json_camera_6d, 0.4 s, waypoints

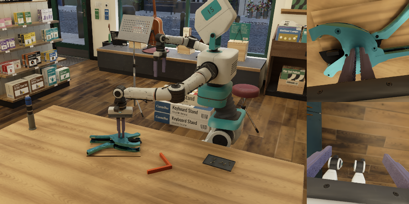R 48 -218 2214, -1 93 37, 45 -33 83, 128. L -180 187 1668, -1 93 36, -100 0 -2, 10. Base. Camera 868, 1 -93 -37
{"right": {"position": [0.048, -0.218, 2.214], "rotation": [-0.891, -0.179, 0.418, 0.454, -0.326, 0.829], "gripper": 0.128}, "left": {"position": [-0.180, 0.187, 1.668], "rotation": [0.015, 0.362, -0.932, -1.000, -0.005, -0.018], "gripper": 0.010}, "base": [0.000, 0.000, 0.000]}

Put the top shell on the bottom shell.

{"right": {"position": [0.048, -0.218, 2.214], "rotation": [-0.891, -0.179, 0.418, 0.454, -0.326, 0.829], "gripper": 0.128}, "left": {"position": [-0.180, 0.190, 1.668], "rotation": [0.014, 0.360, -0.933, -1.000, -0.005, -0.017], "gripper": 0.000}, "base": [0.000, 0.000, 0.000]}
